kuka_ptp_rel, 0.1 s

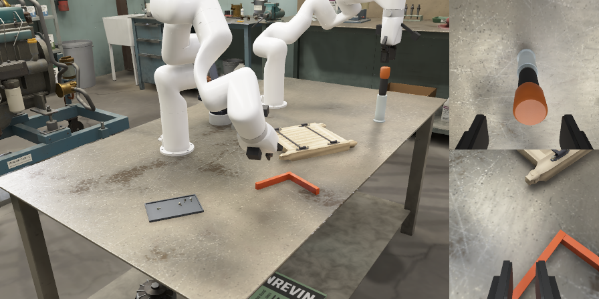R joints -19 24 -7 109 33 84 -151, 483 -392 117, -23 67 -71, 94 34 1, 20. L joints 106 -58 -75 100 -56 97 -149, 556 384 271, 0 0 -100, -2 -100 0, 62. Camera 1088 -1303 596, -58 71 -39, 78 62 -3

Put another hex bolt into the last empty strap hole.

R: PTP_REL {A1 -3.12, A2 3.58, A3 -0.55, A4 -3.97, A5 0.22, A6 4.22, A7 -1.48}
